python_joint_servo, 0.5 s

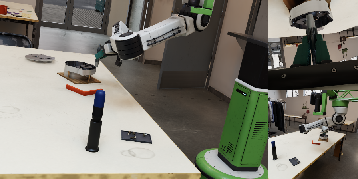R joints -29 69 102 132 -23 -59 -56, 648 -347 163, 42 -71 -56, 86 51 0, 16. Torso joints 416. Base. Camera 1086 1523 553, -32 -91 -27, -94 28 17
arm.servo_j([-0.501, 1.203, 1.776, 2.305, -0.408, -1.022, -0.978])
arm.gripper.move(0.016)
torso.move(0.416)
base.move(0.000, 0.000, 0.000)

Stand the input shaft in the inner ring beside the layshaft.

arm.servo_j([-0.382, 1.190, 1.749, 2.135, -0.407, -0.960, -0.972])
arm.gripper.move(0.000)
